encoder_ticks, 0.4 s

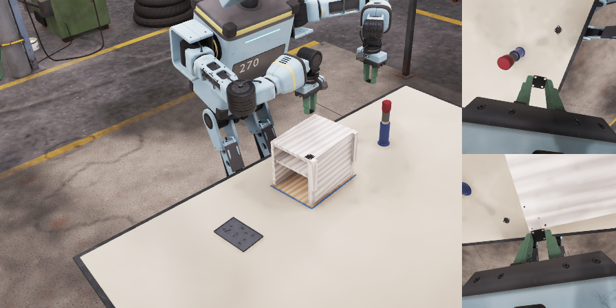R joints 97 10 -84 107 -98 97 90, 363 26 231, 0 0 -100, 11 -99 0, 26. L joints 114 65 -96 121 -87 89 -35, 400 310 262, -1 1 -100, -100 0 1, 26. Torso joints 476. Base. Camera 1653 -1160 1272, -69 44 -57, 59 80 -10
3157,2163,1096,3268,934,3155,3068,26,3350,2793,952,3420,1056,3062,1649,26,476,0,0,2048

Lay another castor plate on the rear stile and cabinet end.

3155,2158,1093,3239,929,3149,3044,22,3350,2793,952,3420,1056,3062,1649,21,476,0,0,2048
